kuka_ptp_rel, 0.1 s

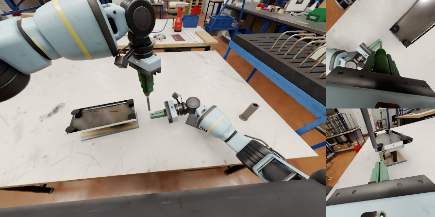R joints 68 20 -47 75 115 -61 100, 533 22 88, -9 98 -19, 100 9 0, 2. L joints 131 13 -89 79 102 -96 19, 535 30 273, 0 0 -100, 74 67 0, 31. Torso joints 394. Base. Camera 196 -6 534, 65 -5 -76, -8 -100 0

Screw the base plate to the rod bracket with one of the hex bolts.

R: GRIP(0.0)
L: PTP_REL {A1 -0.24, A2 0.10, A3 -0.08, A4 0.31, A5 -0.19, A6 0.21, A7 0.17}
L: GRIP(1.0)
